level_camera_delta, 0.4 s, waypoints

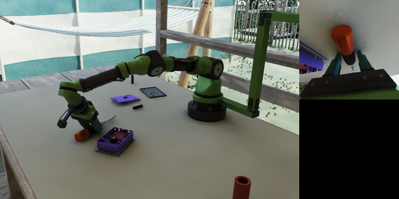R -216 527 1079, 26 86 43, -87 1 50, 50. Camera 548, 0 35 94, 100 -1 0

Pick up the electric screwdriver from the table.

R499500500500500500460
